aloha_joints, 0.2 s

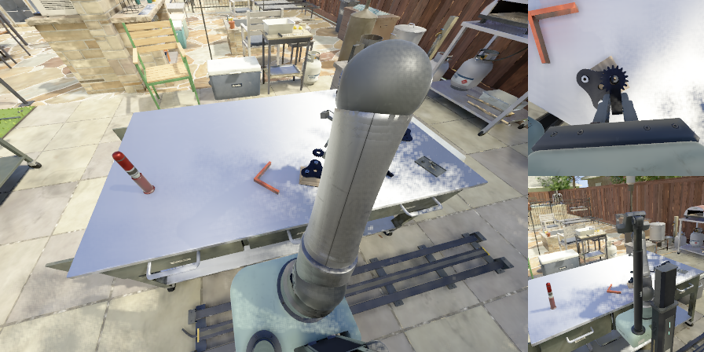R joints 16 19 -22 109 21 52 91, 451 -241 136, 13 11 -99, 62 -78 0, 20. Torso joints 406. Base. Head -13 52. Camera 6 133 651, 60 -14 -78, -23 -97 0
[0.287, 0.338, -0.385, 1.907, 0.368, 0.908, 1.592, 0.18, 0.406, 0.000, 0.000, 0.000, -0.234, 0.902]

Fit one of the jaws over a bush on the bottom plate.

[0.226, 0.379, -0.411, 1.895, 0.281, 0.892, 1.684, 0.09, 0.406, 0.000, 0.000, 0.000, -0.233, 0.902]
